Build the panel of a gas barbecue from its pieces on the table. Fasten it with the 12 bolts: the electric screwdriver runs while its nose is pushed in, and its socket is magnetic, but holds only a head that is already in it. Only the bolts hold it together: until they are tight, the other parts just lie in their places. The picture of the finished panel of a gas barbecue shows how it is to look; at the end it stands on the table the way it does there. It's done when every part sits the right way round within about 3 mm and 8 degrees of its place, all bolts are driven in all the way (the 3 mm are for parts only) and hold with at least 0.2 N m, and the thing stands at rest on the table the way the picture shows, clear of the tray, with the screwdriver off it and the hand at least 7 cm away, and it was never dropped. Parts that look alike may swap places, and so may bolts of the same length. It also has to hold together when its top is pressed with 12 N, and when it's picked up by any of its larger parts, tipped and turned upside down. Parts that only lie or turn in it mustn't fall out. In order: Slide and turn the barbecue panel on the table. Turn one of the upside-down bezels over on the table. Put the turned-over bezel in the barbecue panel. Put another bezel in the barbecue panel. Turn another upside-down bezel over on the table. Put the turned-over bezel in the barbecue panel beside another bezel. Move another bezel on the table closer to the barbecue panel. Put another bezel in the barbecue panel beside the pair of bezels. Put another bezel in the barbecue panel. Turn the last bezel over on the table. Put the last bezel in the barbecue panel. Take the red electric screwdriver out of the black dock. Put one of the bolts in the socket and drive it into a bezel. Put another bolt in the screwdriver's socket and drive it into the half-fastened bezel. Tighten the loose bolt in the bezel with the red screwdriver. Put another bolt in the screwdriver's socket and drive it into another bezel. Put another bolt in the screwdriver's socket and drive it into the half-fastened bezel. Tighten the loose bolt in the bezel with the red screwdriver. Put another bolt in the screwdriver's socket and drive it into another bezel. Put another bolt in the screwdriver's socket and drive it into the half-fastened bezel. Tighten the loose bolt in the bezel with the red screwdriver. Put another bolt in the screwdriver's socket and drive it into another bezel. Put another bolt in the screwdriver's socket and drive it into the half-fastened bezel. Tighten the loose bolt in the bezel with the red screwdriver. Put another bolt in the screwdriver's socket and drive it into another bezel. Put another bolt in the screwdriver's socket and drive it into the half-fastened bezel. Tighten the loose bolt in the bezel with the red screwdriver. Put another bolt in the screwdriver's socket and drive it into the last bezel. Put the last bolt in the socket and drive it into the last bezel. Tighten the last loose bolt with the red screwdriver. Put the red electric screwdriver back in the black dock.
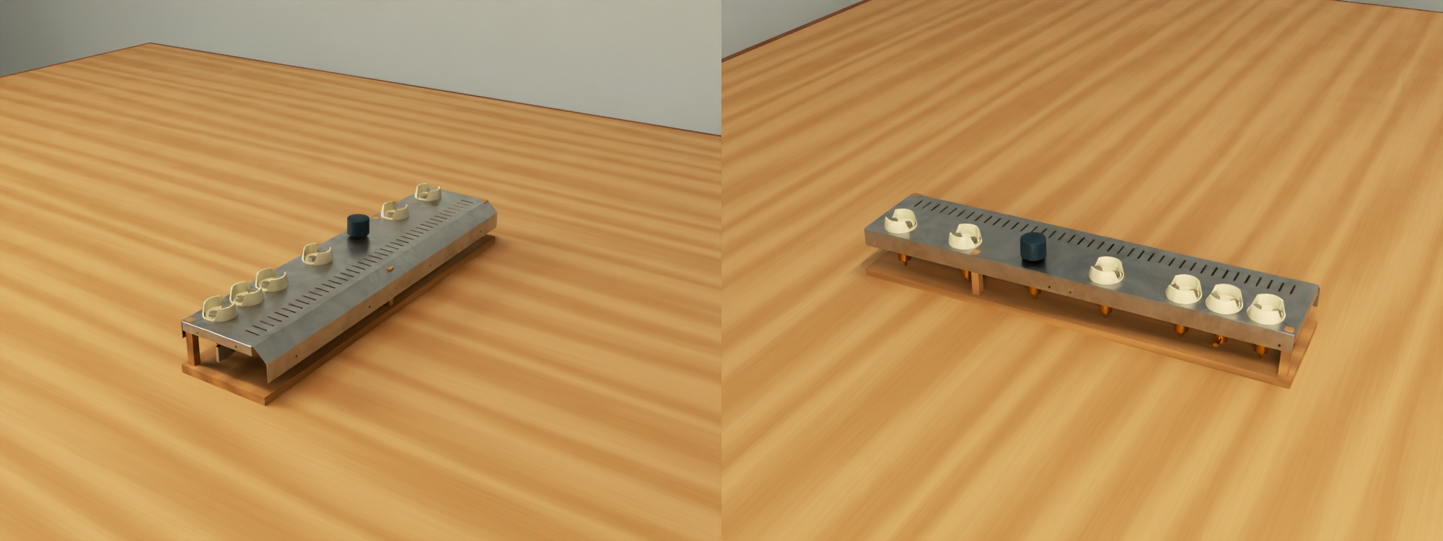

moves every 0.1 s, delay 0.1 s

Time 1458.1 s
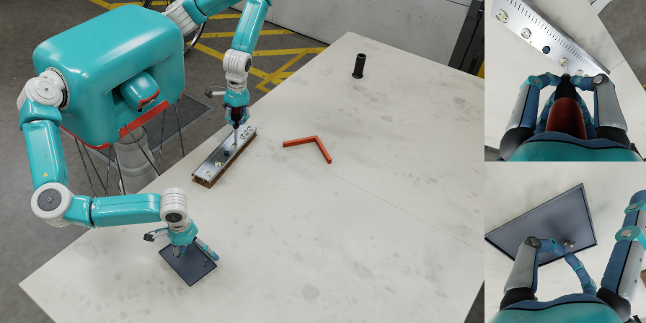C544 R465767437506599512544486589004t500491611i597500608m500509611r404500608e389714430 L499734540498600498422500562022t500519621i518500622m500483621r482500621e517637596

Lt501478487i468502477m504528481r531502477
Lt501478487i468502477m504528481r531502478
Lt501478487i468502477m504528481r531502478
Lt501478487i468502477m504528481r531502478
